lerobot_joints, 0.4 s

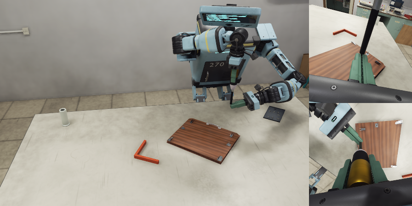R joints 142 18 -88 73 108 -105 -2, 554 -95 351, 0 1 -100, 86 -50 0, 35. L joints 90 22 -64 85 -61 43 -59, 554 -84 190, -1 -97 -24, -100 1 0, 1. Torso joints 373. Base. Camera 1791 -573 995, -85 6 -52, 8 100 -3
{"right_j1.pos": 142.2, "right_j2.pos": 18.3, "right_j3.pos": -87.7, "right_j4.pos": 72.6, "right_j5.pos": 108.2, "right_j6.pos": -104.7, "right_j7.pos": -2.4, "right_grip.pos": 32, "left_j1.pos": 90.3, "left_j2.pos": 21.7, "left_j3.pos": -64.1, "left_j4.pos": 84.7, "left_j5.pos": -61.3, "left_j6.pos": 43.2, "left_j7.pos": -58.5, "left_grip.pos": 1, "t1.pos": 372.8, "forward.pos": 0.0, "left.pos": 0.0, "turn_left.pos": 0.0}

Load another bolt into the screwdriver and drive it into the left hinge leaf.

{"right_j1.pos": 142.3, "right_j2.pos": 18.3, "right_j3.pos": -87.6, "right_j4.pos": 72.6, "right_j5.pos": 108.3, "right_j6.pos": -104.7, "right_j7.pos": -2.4, "right_grip.pos": 23, "left_j1.pos": 90.3, "left_j2.pos": 21.7, "left_j3.pos": -64.1, "left_j4.pos": 84.8, "left_j5.pos": -61.4, "left_j6.pos": 43.3, "left_j7.pos": -58.5, "left_grip.pos": 0, "t1.pos": 372.9, "forward.pos": 0.1, "left.pos": -0.2, "turn_left.pos": 0.0}
